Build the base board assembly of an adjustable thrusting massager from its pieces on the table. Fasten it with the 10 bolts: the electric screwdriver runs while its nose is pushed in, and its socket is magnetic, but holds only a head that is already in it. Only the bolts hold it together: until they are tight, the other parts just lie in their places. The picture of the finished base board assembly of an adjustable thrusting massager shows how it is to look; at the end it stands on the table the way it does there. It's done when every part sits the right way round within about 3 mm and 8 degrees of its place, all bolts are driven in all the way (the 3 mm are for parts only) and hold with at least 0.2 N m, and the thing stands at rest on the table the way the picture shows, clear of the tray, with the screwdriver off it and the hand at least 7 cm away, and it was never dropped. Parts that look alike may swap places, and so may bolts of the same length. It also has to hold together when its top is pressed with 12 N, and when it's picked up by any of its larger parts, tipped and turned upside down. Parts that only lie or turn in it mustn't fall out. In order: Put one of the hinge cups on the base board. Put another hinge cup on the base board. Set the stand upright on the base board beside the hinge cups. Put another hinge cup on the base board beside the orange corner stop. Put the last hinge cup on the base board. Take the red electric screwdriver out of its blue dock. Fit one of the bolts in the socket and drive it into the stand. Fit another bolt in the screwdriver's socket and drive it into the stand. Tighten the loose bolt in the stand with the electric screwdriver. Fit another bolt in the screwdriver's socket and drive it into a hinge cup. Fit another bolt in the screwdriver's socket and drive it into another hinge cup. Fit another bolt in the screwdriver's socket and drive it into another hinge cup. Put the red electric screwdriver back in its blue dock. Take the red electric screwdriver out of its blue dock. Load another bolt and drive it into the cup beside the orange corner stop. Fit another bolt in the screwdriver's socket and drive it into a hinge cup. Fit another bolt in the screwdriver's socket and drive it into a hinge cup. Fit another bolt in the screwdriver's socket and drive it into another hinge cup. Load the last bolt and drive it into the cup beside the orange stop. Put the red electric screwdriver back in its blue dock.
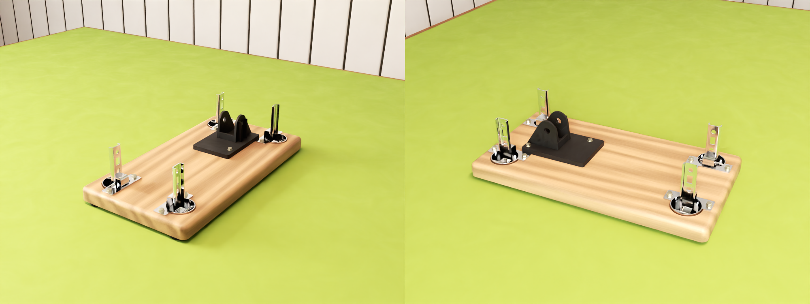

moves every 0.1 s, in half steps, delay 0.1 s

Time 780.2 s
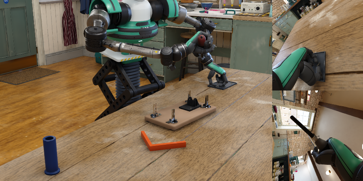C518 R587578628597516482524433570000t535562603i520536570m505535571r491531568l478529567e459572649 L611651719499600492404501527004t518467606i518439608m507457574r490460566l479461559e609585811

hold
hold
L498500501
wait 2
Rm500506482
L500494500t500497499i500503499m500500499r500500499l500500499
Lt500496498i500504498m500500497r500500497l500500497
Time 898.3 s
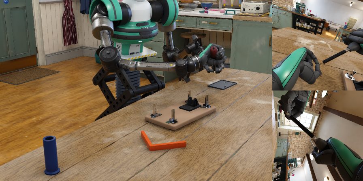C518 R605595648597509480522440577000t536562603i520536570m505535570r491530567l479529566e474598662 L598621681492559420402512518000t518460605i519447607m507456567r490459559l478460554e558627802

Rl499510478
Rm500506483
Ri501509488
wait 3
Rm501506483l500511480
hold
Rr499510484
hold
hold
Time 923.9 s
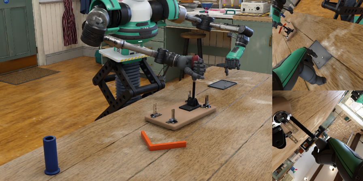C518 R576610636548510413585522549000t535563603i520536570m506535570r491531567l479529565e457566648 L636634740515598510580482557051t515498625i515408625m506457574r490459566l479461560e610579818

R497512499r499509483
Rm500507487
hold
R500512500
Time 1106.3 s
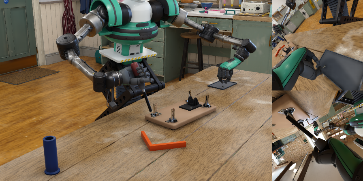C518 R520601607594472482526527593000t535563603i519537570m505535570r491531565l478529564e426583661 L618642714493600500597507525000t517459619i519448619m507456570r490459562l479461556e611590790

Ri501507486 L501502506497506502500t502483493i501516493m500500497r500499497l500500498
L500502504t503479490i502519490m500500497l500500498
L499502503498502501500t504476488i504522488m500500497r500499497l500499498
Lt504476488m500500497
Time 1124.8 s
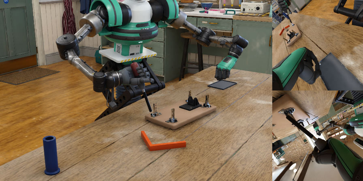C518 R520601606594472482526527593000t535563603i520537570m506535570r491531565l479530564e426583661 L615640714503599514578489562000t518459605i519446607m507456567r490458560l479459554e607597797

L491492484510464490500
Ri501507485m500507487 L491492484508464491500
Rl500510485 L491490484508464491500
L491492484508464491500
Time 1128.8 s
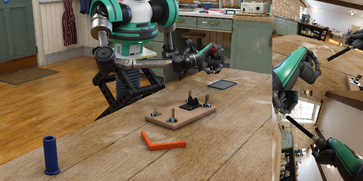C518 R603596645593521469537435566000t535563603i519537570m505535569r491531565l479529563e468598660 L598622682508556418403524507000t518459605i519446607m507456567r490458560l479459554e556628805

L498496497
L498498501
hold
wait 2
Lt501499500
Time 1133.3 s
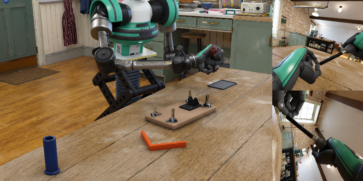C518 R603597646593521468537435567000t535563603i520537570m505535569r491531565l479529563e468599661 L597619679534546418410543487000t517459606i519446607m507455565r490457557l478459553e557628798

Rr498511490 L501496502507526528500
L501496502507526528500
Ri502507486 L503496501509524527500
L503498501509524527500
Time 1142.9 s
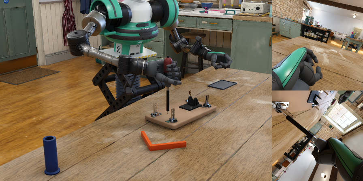C518 R544599576575508434565513575000t535563603i520537570m505535569r491531565l478529563e440577653 L615621704510554417403525504005t517467606i518439608m506456574r490460566l478461560e571613829

R498528501
R498518501
hold
R500500500
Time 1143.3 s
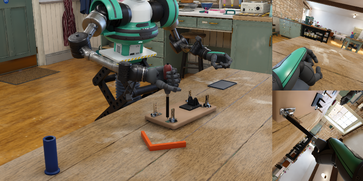C518 R544605576575508434565513575000t535563603i519537570m505535569r491531565l478529563e441580653 L615621704510554417403525504005t517467606i518439608m506456574r490460566l478461560e571613829

hold
Ri501507485
hold
Rm501507488r499511490
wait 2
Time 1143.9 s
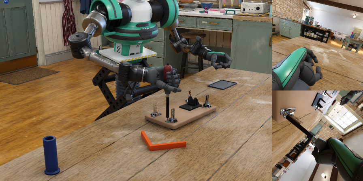C518 R544605576574508434565513575000t535563603i520537570m506535569r491531565l478529563e441580653 L615621704510554417403525504005t517467606i518439608m506456574r490460566l478461560e571613829

hold
hold
hold
Rl501510485
Ri502507486m500507488
hold
Rl500510485
hold
hold
hold
Ri501507486
hold
Rm499507488
hold
Rl499510485
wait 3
Rm500507488
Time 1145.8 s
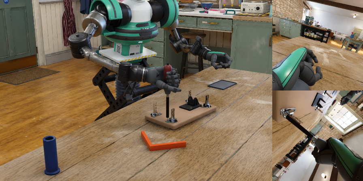C518 R544605576574508434565513575000t535563603i520537570m505535569r491531565l478529563e441580653 L615621704510554417403525504005t517467606i518439608m506456574r490460566l478461560e571613829

hold
Ri501507486
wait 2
Rm501507488
Rl500510485
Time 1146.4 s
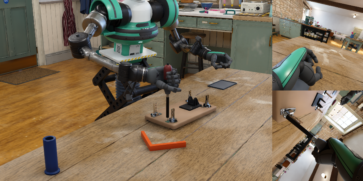C518 R544605576574508434565513575000t535563603i520537570m505535569r491531565l478529563e441580653 L615621704510554417403525504005t517467606i518439608m506456574r490460566l478461560e571613829

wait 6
Rm500507488
hold
Ri500507486
hold
Rr498511490
hold
hold
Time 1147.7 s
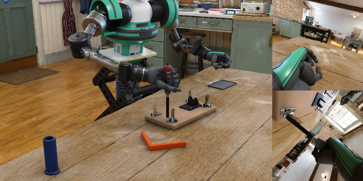C518 R544605576574508434565513575000t535563603i519537570m506535569r491531565l478530563e441580653 L615621704510554417403525504005t517467606i518439608m506456574r490460566l478461560e571613829

hold
Ri501507485m500507488
hold
Rr499511490
R501500502
R502502503
R500502504
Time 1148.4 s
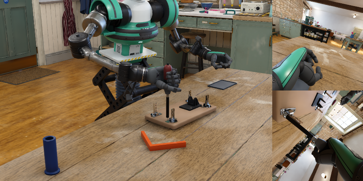C518 R544605576574508434565513575000t535563603i520537570m505535569r491531565l478530563e441580653 L614621704510554417403525504005t517467606i518439608m506456574r490460566l478461560e571613829

R499502503
hold
R500502500
R500504500i502507486
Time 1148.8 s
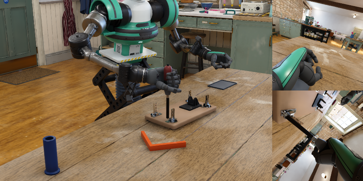C518 R544606577574508434565513575000t535563603i520537570m505535569r491531565l478530563e441580654 L614621704510554417403525504005t517467606i518439608m506456574r490460566l478461560e571613829

R501506502
hold
hold
hold
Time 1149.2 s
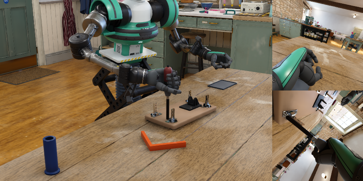C518 R544607577574508434565514575000t535563603i520537570m505535569r491531565l478529563e442581654 L614621704510554417403525504005t517467606i518439608m506456574r490460566l478461560e571613829

hold
R498498501500500500500i501507486
hold
R498502501
R500508500
R501512502
R501512502
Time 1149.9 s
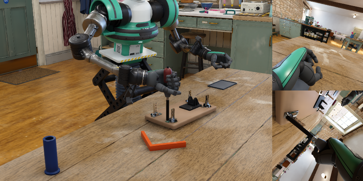C518 R544608577575508434565513575000t535563603i520537570m505535569r491531565l478529563e442581654 L614621704510554417403525504005t517467606i518439608m506456574r490460566l478461560e571613829

R500516500
R500514500
R498512501500500500500
hold
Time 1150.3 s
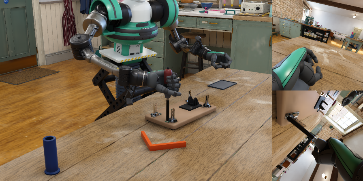C518 R544609577575508434565514575000t535563603i520537570m505535569r491531565l478530563e443582654 L614621705510554417403525504005t517467606i518439608m506456574r490460566l478461560e571613829

R498512501499500498500
R500512500
R500514500499500498500
hold
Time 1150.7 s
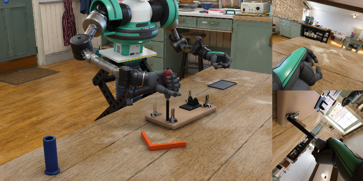C518 R544609577575508434565514575000t535563603i520537570m505535569r491531565l478530563e443582654 L614621705510554417403525504005t517467606i518439608m506456574r490460566l478461560e571613829

R500512500496500498500
R500512500r499511490
R500514500i501507486
R499514498499500498500
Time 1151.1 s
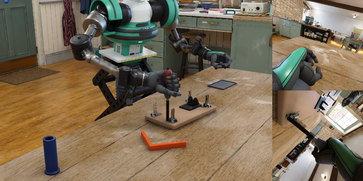C518 R544609577575508434565514575000t535563603i520537570m505535569r491531565l478530563e443582654 L614621705510554417403525504005t517467606i518439608m506456574r490460566l478461560e571613829

hold
R500512500
hold
hold
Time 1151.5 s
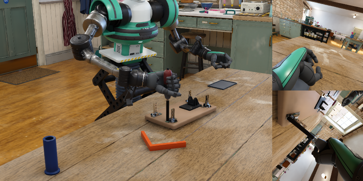C518 R544610577575508434565514575000t535563603i520537570m505535569r491531565l478530563e443582654 L614621705510554417403525504005t517467606i518439608m506456574r490460566l478461560e571613829

R500512500
R500514500l501510485
hold
hold
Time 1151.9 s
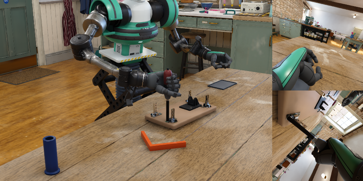C518 R544610577575508434565514575000t535563603i520537570m505535569r491531565l479530563e443582654 L614621705510554417403525504005t517467606i518439608m506456574r490460566l478461560e571613829

hold
hold
Rl500510485
hold
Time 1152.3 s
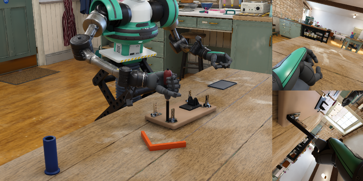C518 R544610577575508434565514575000t535563603i520537570m505535569r491531565l479530563e443582654 L614621705510554417403525504005t517467606i518439608m506456574r490460566l478461560e571613829

hold
R500512500
R500514500
hold
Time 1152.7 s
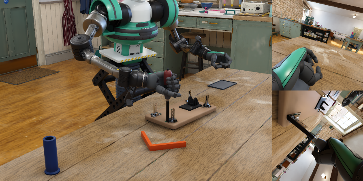C518 R544610577575508434565514575000t535563603i520537570m505535569r491531565l479530563e443582654 L614621705510554417403525504005t517467606i518439608m506456574r490460566l478461560e571613829

hold
hold
hold
Rl499509485
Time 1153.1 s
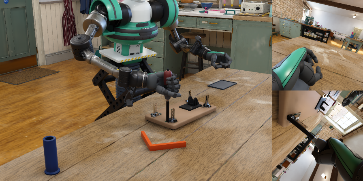C518 R544610577575508434565514575000t535563603i520537570m505535569r491531565l479530563e443582654 L614621705510554417403525504005t517467606i518439608m506456574r490460566l478461560e571613829

R500512500500500500500
hold
R498514501
hold
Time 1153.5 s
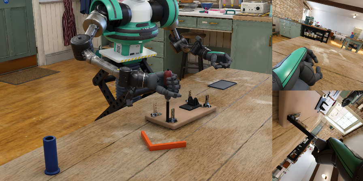C518 R544610577575509434564513575000t535563603i520537570m505535570r491531565l478529563e443582654 L614621705510554417403525504005t517467606i518439608m506456574r490460566l478461560e571613829

hold
Rl501510485
hold
hold
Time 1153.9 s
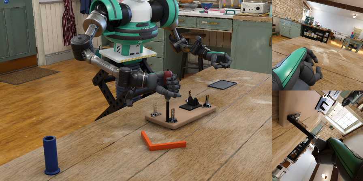C518 R544610577575509434565513575000t535563603i520537570m505535570r491531565l479530563e443582654 L614621705510554417403525504005t517467606i518439608m506456574r490460566l478461560e571613829

hold
Rm500507487
Re508546518
hold
R497516499
R499514503500500500500
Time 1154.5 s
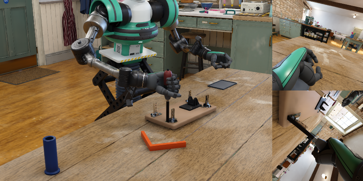C518 R544610577575509434565514575000t535563603i520537570m505535569r491531565l479530563e444587656 L614621705510554417403525504005t517467606i518439608m506456574r490460566l478461560e571613829

R498514501
hold
hold
hold
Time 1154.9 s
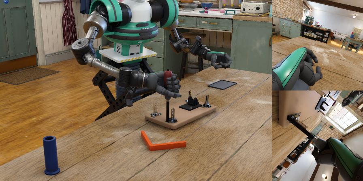C518 R544610577575509434565514575000t535563603i520537570m505535569r491531565l479530563e444587656 L614621705510554417403525504005t517467606i518439608m506456574r490460566l478461560e571613829

Ri501507485
R494508506495500496500
R491496512489500493500
R484492521483500487500
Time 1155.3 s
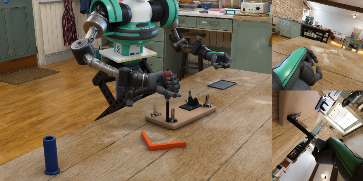C518 R544610577575506434565514575000t535563603i520537570m505535569r491531565l479530563e444587656 L615621705510554417403525504005t517467606i518439608m506456574r490460566l478461560e571613829

R478496526479500484500
R477498529477500481500
R476500530477500481500
R477502529478500482500
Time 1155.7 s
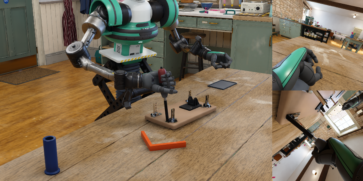C518 R540607583574489434567517572000t535563603i520537570m505535569r491531565l479530563e437592660 L614621705510554417403525504005t517467606i518439608m506456574r490460566l478461560e571613829

R479504528478500482500
R482504522483500487500
R489504513491500492500
R495500507495500496500l500509485
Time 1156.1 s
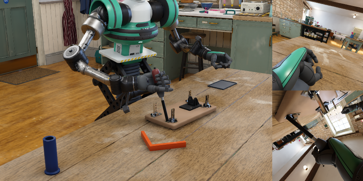C518 R536606588572473437569520570000t535563603i520537570m505535569r491531565l479530563e433597666 L614621705510554417403525504005t517467606i518439608m506456574r490460566l478461560e571613829

R496494505
R494484506
R491470512
R494472513
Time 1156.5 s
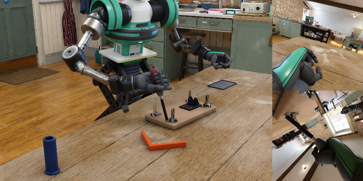C518 R535604589572471437569520570000t535563603i520537570m505535569r491531565l478530563e432598667 L615621704510554417403525504005t517467606i518439608m506456574r490460566l478461560e571613829

hold
hold
hold
hold
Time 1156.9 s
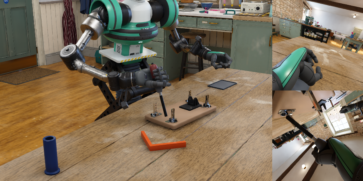C518 R534601590572471437569520570000t535563603i520537570m505535569r491531565l478530563e429596667 L615621704510554417403525504005t517467606i518439608m506456574r490460566l478461560e571613829

Rm501508488
hold
hold
hold
hold
hold
hold
hold
Rm500507488
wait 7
Rm499508488
hold
hold
hold
hold
Rm500507488
hold
hold
hold
hold
hold
Rm501507488
R498488501 L498488501
R498472501 L498468501
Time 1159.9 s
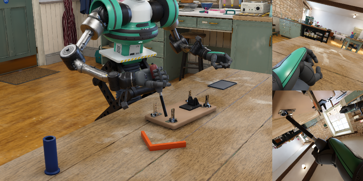C518 R534601590572470437569520570000t535563603i520537570m505535569r491531565l478530563e429596667 L614621704510554417403525504005t517467606i518439608m506456574r490460566l478461560e571613829

R500454500 L502448503502504499500
R500442500 L509438504504510495500e558462509
R500438500 L516448505511516491500
R500438500 L521470504516524488500
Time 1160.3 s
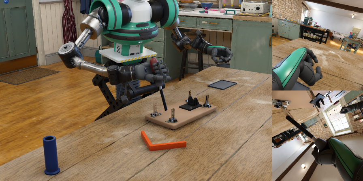C518 R534593590572471437569520570000t535563603i520537570m506535569r491531565l478530563e427593666 L615612705509555417404527508005t517467606i518439608m506456574r490460566l478461560e578609830

R500438500r499511489 L524486505518528487500
R501440502 L524494505518530487500
R501444502 L522494506518530487500
R498454501m500507488 L522494506520530486500
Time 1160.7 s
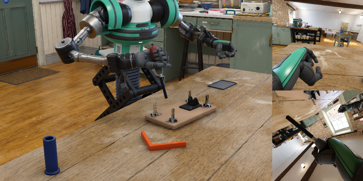C518 R534581590572471437569520570000t535563603i520537570m506535569r491531565l478530563e425587664 L619608706499565424410533529005t517467606i518439608m506456574r490460566l478461560e592593834

R497468499 L522494506519528485500
L524496505517528486500
L523496503518530487500
L522494502520530486500
